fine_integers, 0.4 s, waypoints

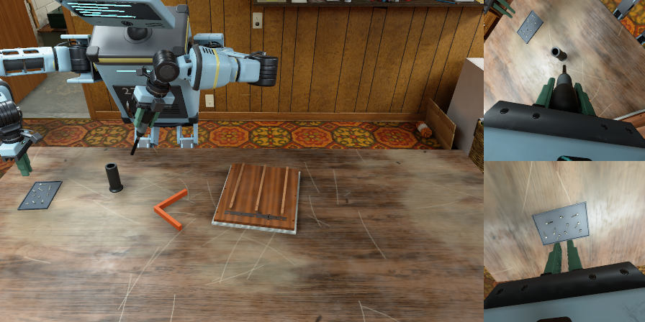R 496 -333 870, 0 0 -100, 100 6 0, 12. L 456 68 1026, -3 -44 -90, -58 74 -34, 36. Base. Camera 1488 387 1587, -83 -1 -56, -1 100 0
49639,-33296,86975,-21485,-22885,-29,1237,45573,6839,102550,8716,-27744,6282,3637,0,0,0

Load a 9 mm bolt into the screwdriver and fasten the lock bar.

49620,-33290,87020,-21486,-22890,-19,1237,45810,13674,101841,1868,-28673,9948,12,3,20,1
